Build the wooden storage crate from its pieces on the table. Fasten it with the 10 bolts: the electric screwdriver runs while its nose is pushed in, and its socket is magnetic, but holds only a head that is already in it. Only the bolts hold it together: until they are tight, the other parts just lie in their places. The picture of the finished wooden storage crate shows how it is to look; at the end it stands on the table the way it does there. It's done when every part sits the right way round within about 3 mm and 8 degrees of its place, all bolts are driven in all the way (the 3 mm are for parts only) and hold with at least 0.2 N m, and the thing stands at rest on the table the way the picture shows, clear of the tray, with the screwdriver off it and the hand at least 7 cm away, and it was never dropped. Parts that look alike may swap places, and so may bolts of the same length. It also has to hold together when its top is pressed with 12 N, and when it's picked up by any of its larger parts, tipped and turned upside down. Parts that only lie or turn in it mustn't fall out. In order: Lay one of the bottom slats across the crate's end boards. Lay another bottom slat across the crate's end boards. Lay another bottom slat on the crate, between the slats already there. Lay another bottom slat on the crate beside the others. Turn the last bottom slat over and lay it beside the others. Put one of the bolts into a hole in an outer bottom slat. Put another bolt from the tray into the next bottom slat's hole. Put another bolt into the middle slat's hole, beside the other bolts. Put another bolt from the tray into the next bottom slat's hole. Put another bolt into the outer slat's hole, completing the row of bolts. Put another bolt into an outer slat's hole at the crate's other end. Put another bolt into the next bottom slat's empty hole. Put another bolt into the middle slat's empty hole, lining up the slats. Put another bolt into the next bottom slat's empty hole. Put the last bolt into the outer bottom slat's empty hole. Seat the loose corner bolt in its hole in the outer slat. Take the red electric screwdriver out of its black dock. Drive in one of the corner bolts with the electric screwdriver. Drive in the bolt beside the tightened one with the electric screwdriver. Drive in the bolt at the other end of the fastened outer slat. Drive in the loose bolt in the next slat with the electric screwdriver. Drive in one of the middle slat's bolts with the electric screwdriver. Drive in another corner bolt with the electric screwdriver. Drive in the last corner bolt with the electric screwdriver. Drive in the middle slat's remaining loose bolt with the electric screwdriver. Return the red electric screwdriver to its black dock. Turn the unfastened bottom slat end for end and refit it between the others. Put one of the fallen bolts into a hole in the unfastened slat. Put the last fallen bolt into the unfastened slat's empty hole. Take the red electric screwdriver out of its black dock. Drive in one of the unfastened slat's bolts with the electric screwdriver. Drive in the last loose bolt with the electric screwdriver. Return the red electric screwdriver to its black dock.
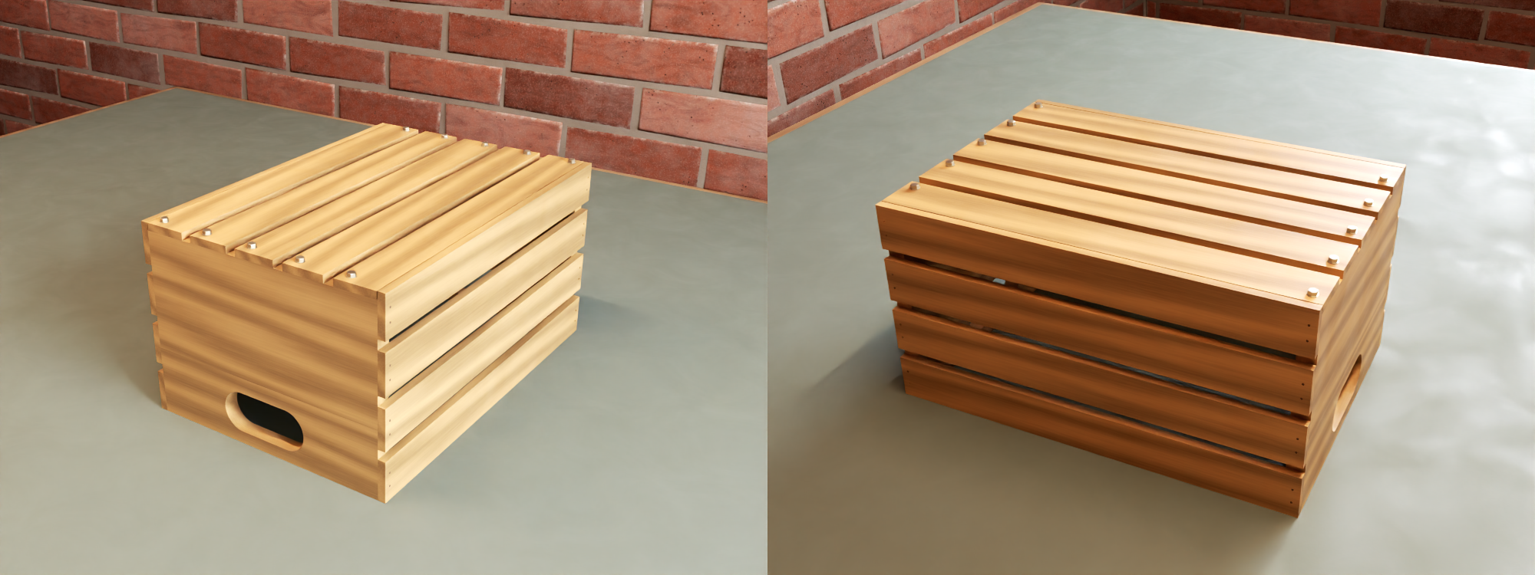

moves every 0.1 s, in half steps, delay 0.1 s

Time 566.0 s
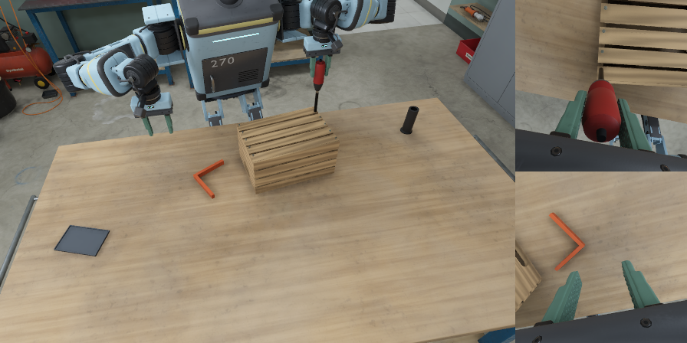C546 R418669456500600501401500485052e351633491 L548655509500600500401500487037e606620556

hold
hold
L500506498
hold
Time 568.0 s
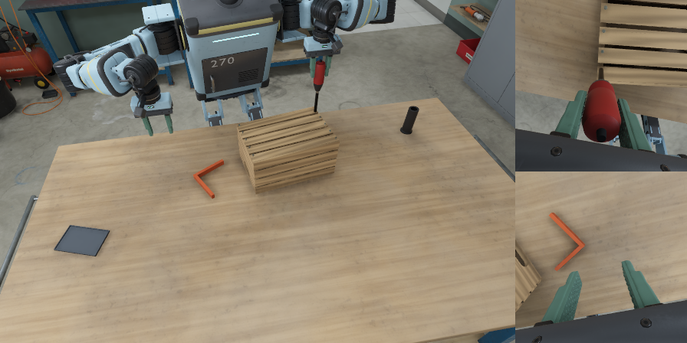C546 R418669457500600501401500485052e351633491 L548655509500600500401500487037e606621556

hold
hold
hold
hold
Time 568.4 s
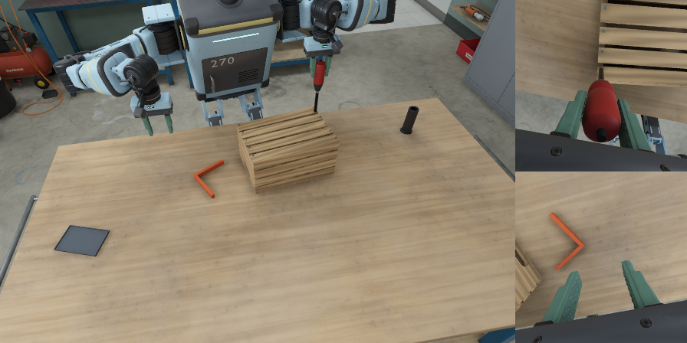C546 R418669457500600501401500485052e351633491 L548655509500600500401500487037e606621556

hold
hold
hold
hold
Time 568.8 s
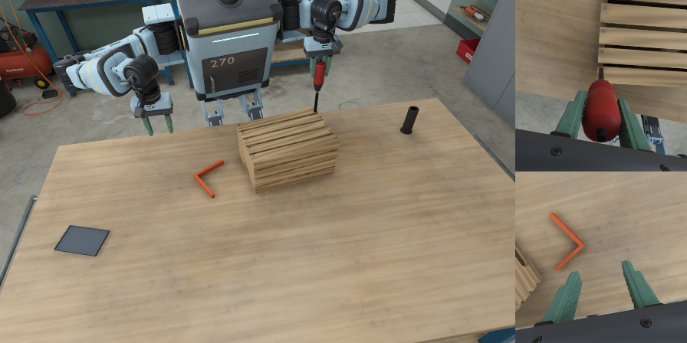C546 R418669457500600501401500485052e351633491 L548655509500600500401500487037e606621556

hold
hold
hold
hold
hold
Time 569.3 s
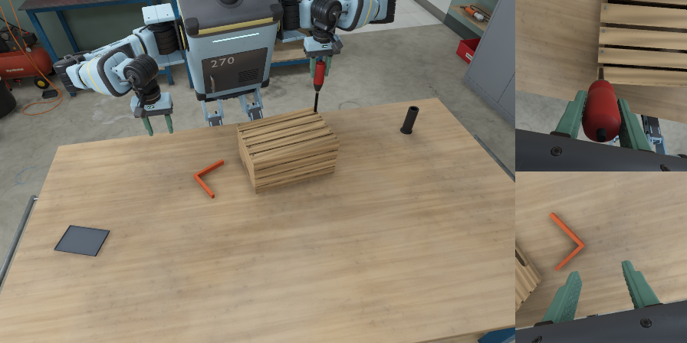C546 R418669457500600501401500485052e351633491 L548655509500600500401500487037e606621556

L500506500
hold
hold
hold
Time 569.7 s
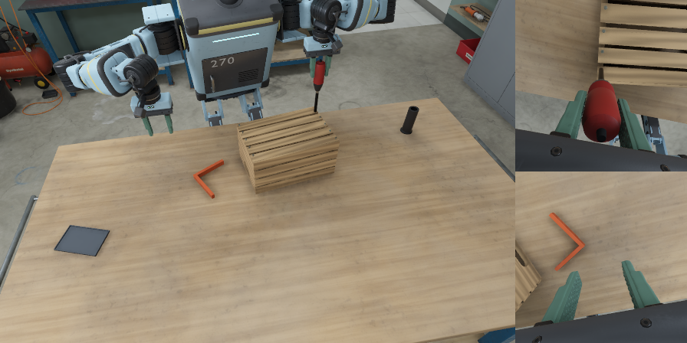C546 R418669456500600501401500485052e351633491 L548655509500600500401500487037e606621556

hold
L500508498
hold
hold
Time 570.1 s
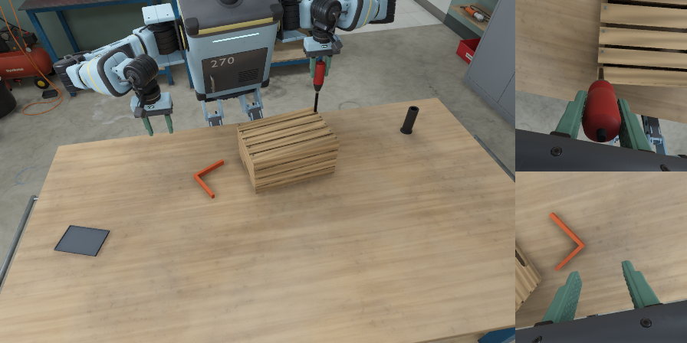C546 R418669457500600501401500485052e351633491 L548655509500600500401500487037e606621556

hold
hold
hold
hold
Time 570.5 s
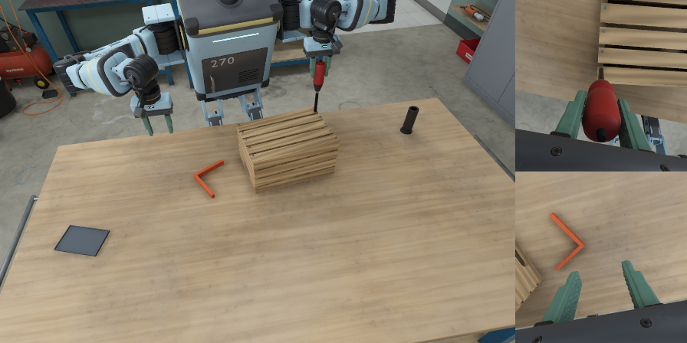C546 R418669457500600501401500485052e351633491 L548655509500600500401500487037e606621556

hold
L500496500
L502482500
L503466494
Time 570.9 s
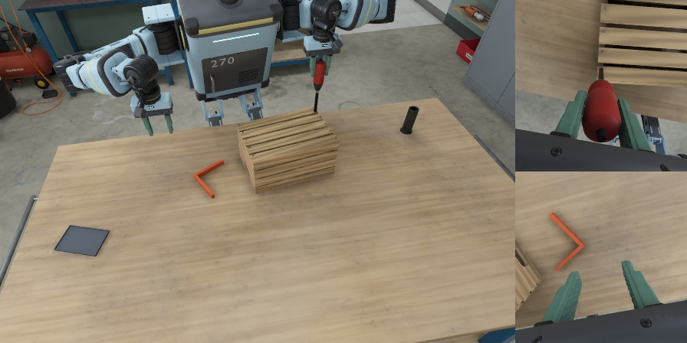C546 R418669456500600501401500485052e351633491 L548654509500600500401500487037e606620556

L504448481
L506460465e486464487
L512490450
L514510450
